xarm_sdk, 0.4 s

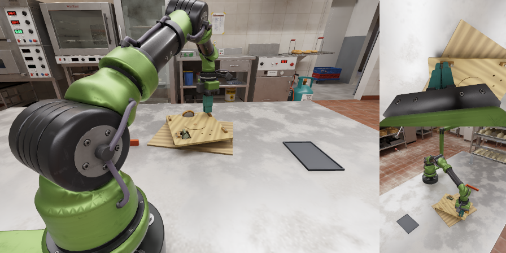R 533 -218 61, 0 -1 -100, -92 -40 1, 6. Camera -174 -122 314, 90 -2 -43, -3 -100 -1
arm.set_servo_cartesian([532.6, -217.6, 60.5, 179.6, -0.2, -66.5])
arm.set_gripper_position(55)

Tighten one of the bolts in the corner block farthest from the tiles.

arm.set_servo_cartesian([536.0, -217.0, 60.5, 179.8, 0.0, -98.0])
arm.set_gripper_position(63)
